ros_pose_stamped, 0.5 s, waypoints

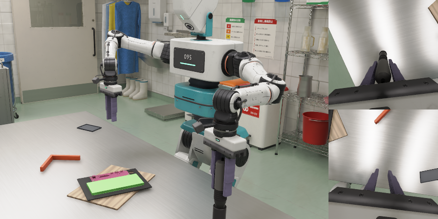R 397 -258 899, 0 0 -100, 0 -100 0, 35. L 520 560 911, 0 0 -100, -14 -99 0, 41. Base. Camera 1233 1171 1400, -61 -75 -27, -78 63 1
right_pose: {position: {x: 0.3971, y: -0.2585, z: 0.8994}, orientation: {x: -1.000, y: 0.000, z: 0.001, w: 0.001}}
right_gripper: {position: 0.0345}
left_pose: {position: {x: 0.5198, y: 0.5598, z: 0.9108}, orientation: {x: 0.997, y: -0.071, z: -0.002, w: 0.001}}
left_gripper: {position: 0.0413}
base: {forward: 0.0000, left: 0.0000, turn_left: 0.000}

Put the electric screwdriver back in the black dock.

right_pose: {position: {x: 0.3970, y: -0.2584, z: 0.8992}, orientation: {x: -1.000, y: 0.000, z: 0.001, w: 0.001}}
left_pose: {position: {x: 0.5190, y: 0.5608, z: 0.9119}, orientation: {x: 0.997, y: -0.071, z: -0.004, w: 0.002}}
left_gripper: {position: 0.0619}
base: {forward: 0.0000, left: -0.0001, turn_left: 0.000}
